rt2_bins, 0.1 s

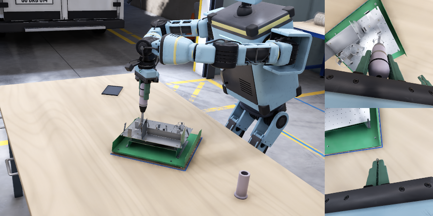R 493 -170 886, 31 47 -82, 77 -63 -6, 2. L 607 62 986, 2 0 -100, 1 -100 0, 36. Base. Camera 1226 1378 1546, -44 -81 -39, -89 45 6

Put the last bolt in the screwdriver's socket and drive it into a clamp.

0 128 133 130 129 125 130 255 128 128 128 128 128 128 255 128 128 128
